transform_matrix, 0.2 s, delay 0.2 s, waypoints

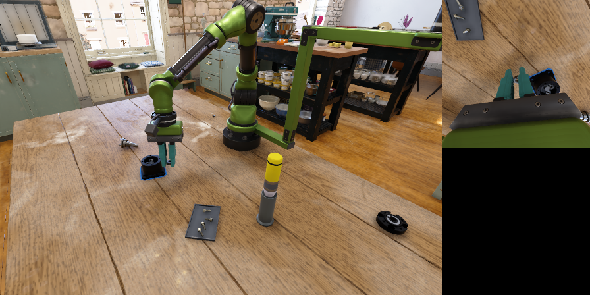R 388 90 103, 8 10 -99, 82 -57 1, 15. Camera 601 621 494, -53 -67 -52, -79 61 1
matrix: 0.567 0.820 0.078 0.388 0.814 -0.572 0.098 0.090 0.125 0.008 -0.992 0.103; gripper: 0.015

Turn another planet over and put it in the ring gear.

matrix: 0.772 0.631 0.079 0.371 0.629 -0.776 0.052 0.063 0.094 0.010 -0.995 0.113; gripper: 0.000
